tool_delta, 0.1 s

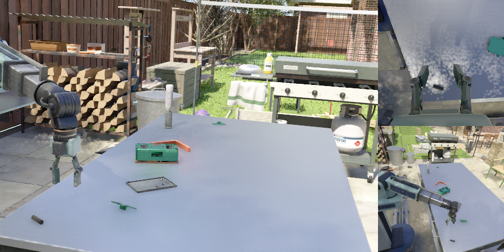R -336 478 1266, 2 100 0, 97 -2 -25, 56. Base. Camera 555, 1 23 97, 100 -5 0

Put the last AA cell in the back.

R436491504501499528500
